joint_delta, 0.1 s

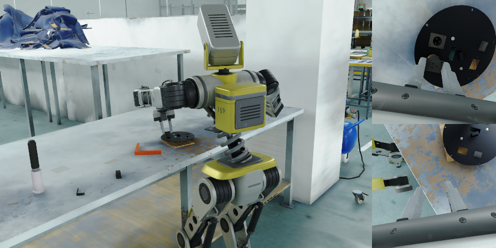R joints 39 42 -25 108 -100 104 -46, 420 -193 153, 0 42 -91, 100 0 0, 41. L joints 79 3 -90 47 -91 74 14, 565 -3 67, 3 -17 -99, -49 -86 14, 30. Torso joints 378. Base. Camera -1167 860 649, 84 -47 -27, -50 -87 -3

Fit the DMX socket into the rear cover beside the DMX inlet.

L494507500511498489503470
